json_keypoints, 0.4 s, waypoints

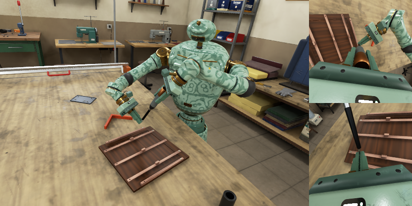R 611 -125 83, -1 78 -63, 100 -1 -2, 2. L 620 -32 246, 11 -60 -79, -76 -56 32, 30. Base. Camera 1309 275 598, -81 -38 -45, -46 89 8
{"right": {"points": [612.2, -218.5, 158.5, 600.6, -125.1, 83.3, 622.3, -125.3, 82.9]}, "left": {"points": [606.7, 40.1, 340.7, 601.2, -46.4, 254.0, 639.5, -18.1, 237.9]}, "base": [0.0, 0.0, 0.000]}

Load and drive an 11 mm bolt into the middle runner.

{"right": {"points": [611.9, -218.5, 158.7, 601.2, -125.1, 83.5, 621.2, -125.2, 83.1]}, "left": {"points": [604.0, 41.4, 332.2, 609.9, -36.8, 240.8, 625.4, -25.4, 234.3]}}
